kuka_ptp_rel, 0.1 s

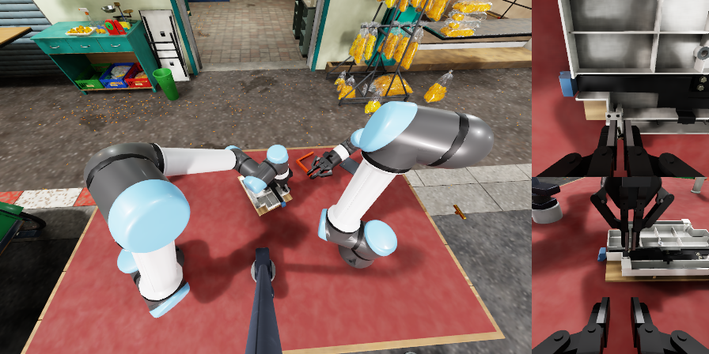R joints -24 12 123 80 55 23, 416 -278 111, -36 80 -47, 91 41 0, 20. L joints 47 23 107 139 88 -17, 363 -118 84, 8 -15 -99, 90 43 0, 6. Camera -89 -5 852, 56 -4 -83, -6 -100 0

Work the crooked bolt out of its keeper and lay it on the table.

L: PTP_REL {A1 0.00, A2 -0.18, A3 -0.10, A4 -0.28, A5 0.00, A6 0.00}
L: GRIP(3.2)
